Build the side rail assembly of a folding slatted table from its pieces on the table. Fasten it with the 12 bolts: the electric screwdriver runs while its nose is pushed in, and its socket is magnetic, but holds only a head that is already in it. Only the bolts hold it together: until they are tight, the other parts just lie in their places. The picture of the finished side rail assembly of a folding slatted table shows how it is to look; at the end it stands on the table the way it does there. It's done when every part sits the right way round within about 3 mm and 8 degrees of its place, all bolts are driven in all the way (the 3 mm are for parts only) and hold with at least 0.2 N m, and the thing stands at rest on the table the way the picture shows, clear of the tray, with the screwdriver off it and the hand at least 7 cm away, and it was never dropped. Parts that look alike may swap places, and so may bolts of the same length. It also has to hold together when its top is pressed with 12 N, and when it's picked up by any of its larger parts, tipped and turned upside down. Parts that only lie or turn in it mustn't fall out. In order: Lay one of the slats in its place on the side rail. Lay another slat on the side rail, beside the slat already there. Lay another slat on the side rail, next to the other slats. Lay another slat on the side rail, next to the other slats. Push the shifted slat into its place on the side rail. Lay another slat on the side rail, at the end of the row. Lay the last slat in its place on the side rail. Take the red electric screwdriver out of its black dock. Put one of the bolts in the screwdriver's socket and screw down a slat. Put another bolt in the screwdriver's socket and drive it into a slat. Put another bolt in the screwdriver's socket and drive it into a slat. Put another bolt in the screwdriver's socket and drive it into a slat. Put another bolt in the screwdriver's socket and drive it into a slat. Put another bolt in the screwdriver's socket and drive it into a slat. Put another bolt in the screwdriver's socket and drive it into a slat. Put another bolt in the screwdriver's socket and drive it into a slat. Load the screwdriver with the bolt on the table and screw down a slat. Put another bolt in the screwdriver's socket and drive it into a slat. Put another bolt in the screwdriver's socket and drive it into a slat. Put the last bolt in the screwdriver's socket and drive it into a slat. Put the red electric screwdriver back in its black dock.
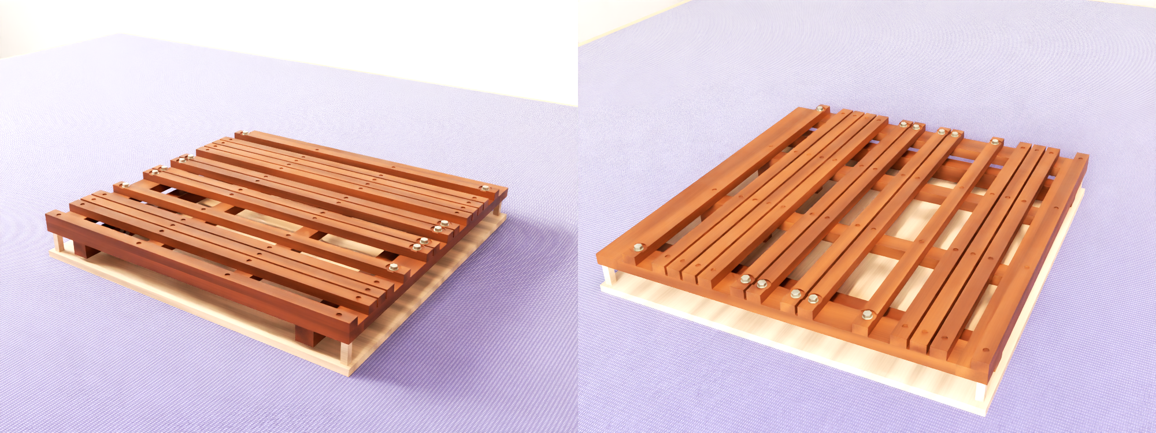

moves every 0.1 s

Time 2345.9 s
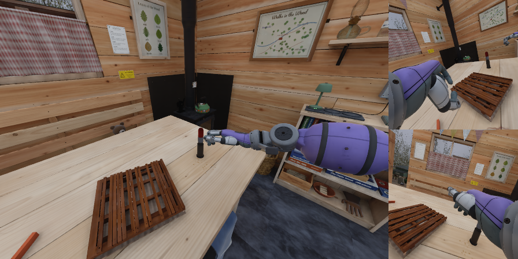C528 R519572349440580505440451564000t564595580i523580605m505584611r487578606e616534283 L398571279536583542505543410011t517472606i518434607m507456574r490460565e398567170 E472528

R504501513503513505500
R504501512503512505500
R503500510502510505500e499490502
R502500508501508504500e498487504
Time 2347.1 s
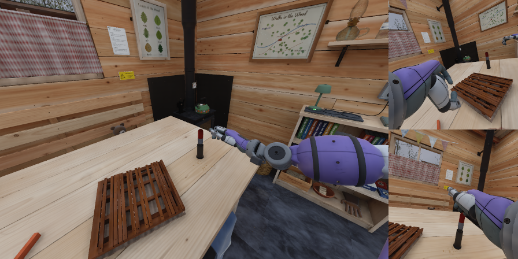C528 R519582362432564536480438575000t564595580i523580605m505584611r487578606e612542284 L394581279536583542504544410011t517472606i518434607m507456574r490460565e395576170 E472528

R507509525502521520500
R507503528503520522500
R506507528502518523500e485528519
R506506528502517525500
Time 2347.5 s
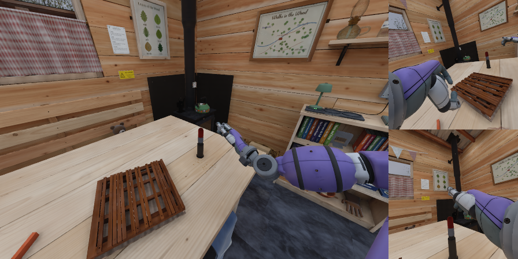C528 R529577368429541557522436573000t564595580i523580605m505584611r487578606e613544285 L401575274537583542504543410011t517472606i518434607m507456574r490460565e400570165 E472528

R506507528502515527500
R506504529503514528500e477532516
R507508528502511528500
R508508529502509530500
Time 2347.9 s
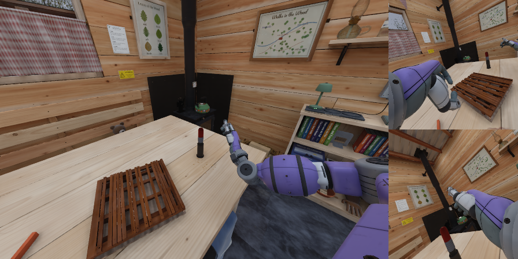C528 R532578380431511572559450564000t564595580i523580605m505584611r487578606e604557292 L401574274537583542504543410011t517472606i518434607m507456574r490460565e400570165 E472528

R507508530503506530500
R506507531504504530500
R501511532504502529500
R493516531503501526500
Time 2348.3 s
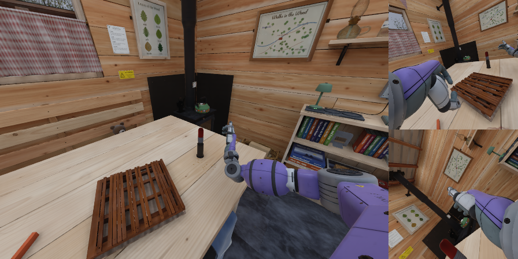C528 R534581393438478575578476558000t564595580i523580605m505584611r487578606e592570297 L401575274537583542504543410011t517472606i518434607m507456574r490460565e400570165 E472528

R485520525502500518500
R479522518501500508500
R477520512
R479517508
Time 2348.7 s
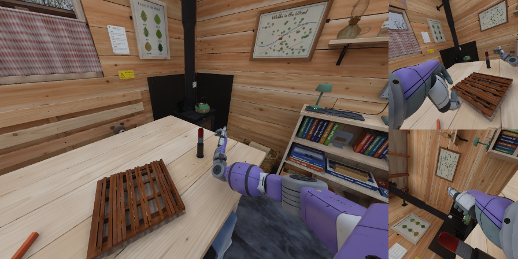C528 R527589401442466574581489558000t564595580i523580605m505584611r487578606e574580301 L401575274537583541504543410011t517472606i518434607m507456574r490460565e400570165 E472528

R488510504499500500500
R495504501
hold
hold
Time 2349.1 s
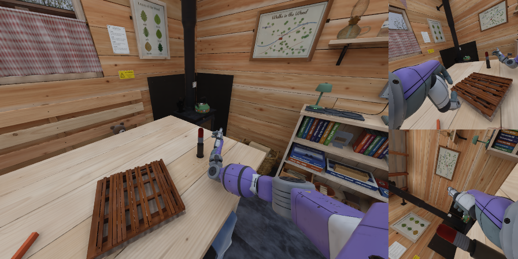C528 R524591402442467575581489558000t564595580i523580605m505584611r487578606e570581301 L401575274537583542504543410011t517472606i518434607m507456574r490460565e400570165 E472528

hold
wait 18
R495500503501500500500e492498504
R487499506
R481498509502500500500
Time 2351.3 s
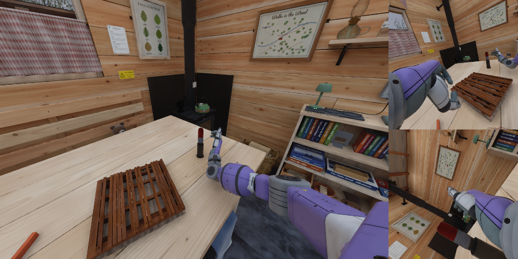C528 R517588410441466573580488559000t564595580i523580605m505584611r487578606e563577309 L398571279536583542505543410011t517472606i518434607m507456574r490460565e398567170 E472528

R479499510502500500500
R478498511502500500500
R478498511502501500500
R480498510
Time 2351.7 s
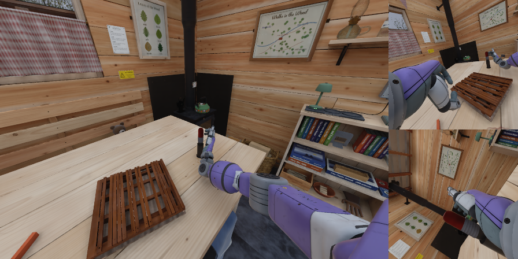C528 R508587414441463572580486558000t564595580i523580605m505584611r487578606e549577311 L398571279536583542505543410011t517472606i518434607m507456574r490460565e398566170 E472528

R482498508
R485498507
R488498506
R493498504
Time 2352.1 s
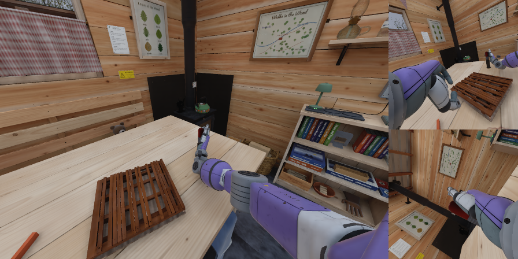C528 R501586417442463572580486558000t564595580i523580605m505584611r487578606e536576312 L398571279536583542505543410011t517472606i518434607m507456574r490460565e398566170 E472528

hold
hold
R500500500i500497499m500496499r500497499
Ri500494496m500493495r500494495
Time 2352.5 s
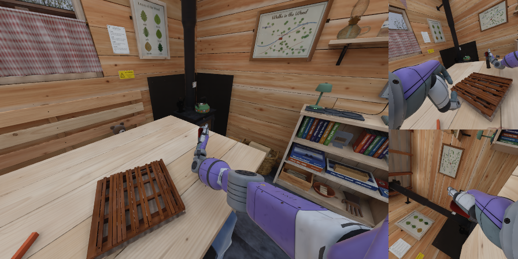C528 R501585418442463573581486558000t564595580i523579604m505582610r487577605e535575312 L398571279536583542505543410011t517472606i518434607m507456574r490460565e398567170 E472528

Rt499501500i500494496m500493495r500494495
Rt498501499i500494496m500494496r500494496
Rt495502499m500495497r500496498
Rt496502499i499495497m500495497r500495497
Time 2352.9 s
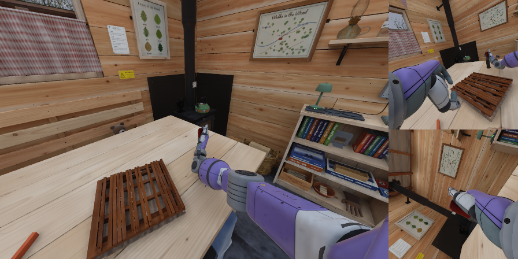C528 R505589412443463573581486557000t561597579i523572600m505574605r487569600e539579305 L401575274537583542504543410011t517472606i518434607m507456574r490460565e400570165 E472528

Rt496502499i499495497m500494496r500495497
Rt497502499i500494496m500494496r501495496
R500500501499500500500t497501499i500494495m500493495r501494496
R500500502t497501500i500494495m500493495r500494495
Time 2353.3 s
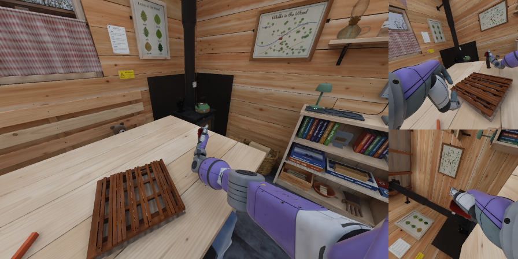C528 R505589412443464574581487557000t557599578i523566596m505566599r488562595e539579305 L401575274537583542504543410011t517472606i518434607m507456574r490460565e400570165 E472528

R500500502498500500500t497501500i500494495m500494495r500495496
R500500502498500500500m500496496r500497497
R501501502498500500500i500496496m500496496r500497497
R500501502498500500500i500496496m500496496r500497497
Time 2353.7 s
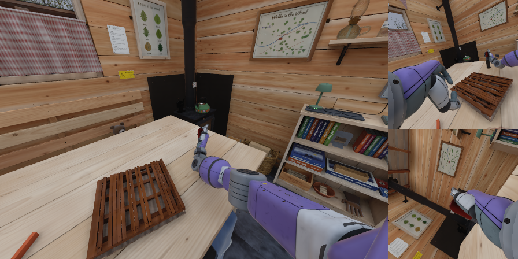C528 R505589413442466574581488558000t555600578i523562593m505560593r488558590e540578306 L401575274537583542504543410011t517472606i518434607m507456574r490460565e400570165 E472528

R500501503497500500500t499500500m500496496r500497497
R500501503497500500500i500496496m500497496r500497497
R501501504497500500500t501500500m500497496r500497496
R500501504t504499501i499497496m500497495
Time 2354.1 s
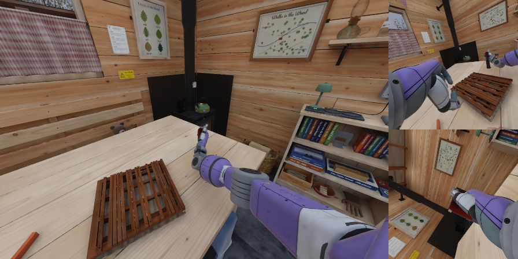C528 R501586421441470575580490559000t556599578i523560591m505556588r488554586e538574313 L398571279536583542505543410011t517472606i518434607m507456574r490460565e398567170 E472528

R500500503498500500500t507498501i499497496m500497495r500498496
R500501502t507497501i500497496m500498495r500498496
Rt505497501i500497496m500498495
Ri500497496m500498495r500498496
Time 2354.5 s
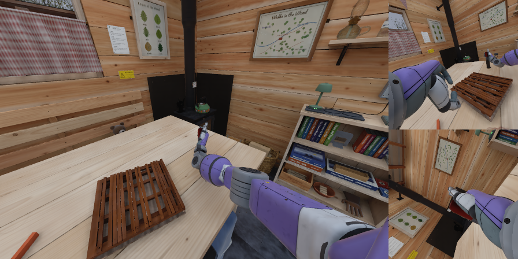C528 R501586422441471575580491559000t563596579i522558590m505554585r488552582e538574313 L398571279536583542505543410011t517472606i518434607m507456574r490460565e398567170 E472528

Ri500497496r500498496
Rm500498495
Ri500497496r500498496
Rm500498495
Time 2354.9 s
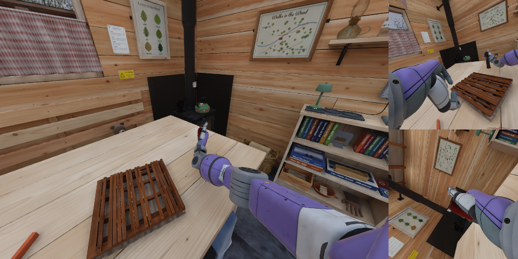C528 R505589416442470576581491558000t564596580i521557589m505552584r488550579e541577306 L401575274537583542504543410011t517472606i518434607m507456574r490460565e400570165 E472528

Ri500497496
Ri501497496m500498495r500499496
Rr500499496
Ri501497496m500498495
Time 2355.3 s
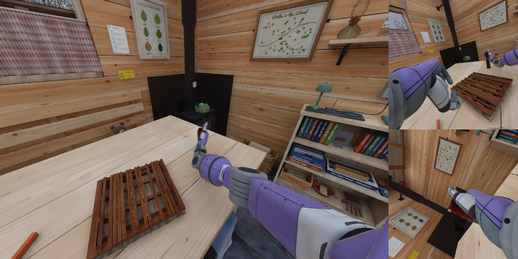C528 R505589416442470576581491558000t564596579i521556588m505551584r488549578e541577306 L401575274537583541504543410011t517472606i518434607m507456574r490460565e400570164 E472528

Rr500499496
Rm500498495
Ri501497496r500499496
hold
